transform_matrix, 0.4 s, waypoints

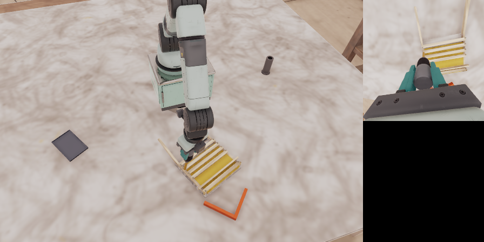R 426 -102 196, -13 -6 -99, -39 92 0, 36. Camera 901 -280 1010, -59 19 -78, 30 95 0
matrix: -0.913 -0.386 -0.131 0.426 -0.381 0.923 -0.057 -0.102 0.143 -0.003 -0.990 0.196; gripper: 0.036

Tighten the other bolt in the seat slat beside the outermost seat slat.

matrix: -0.888 -0.384 -0.251 0.446 -0.370 0.923 -0.104 -0.094 0.272 0.001 -0.962 0.193; gripper: 0.000
